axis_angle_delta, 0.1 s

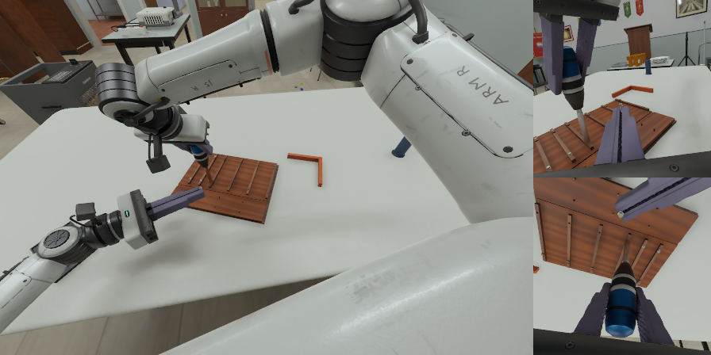R 563 17 159, 49 -21 -85, 38 92 0, 37. L 457 51 105, 26 -96 -13, -96 -26 1, 2. Base. Head -20 50. Camera 142 -26 492, 60 -22 -77, -34 -94 0

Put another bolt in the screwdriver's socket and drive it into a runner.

right position: 0.0 0.0 -0.4; rotation: 0.96 0.26 -0.02 0.2; gripper: 2.7
left position: 0.0 0.0 0.0; rotation: 0.49 0.84 -0.25 0.1; gripper: 0.0
base: 0.0 0.0 0.0
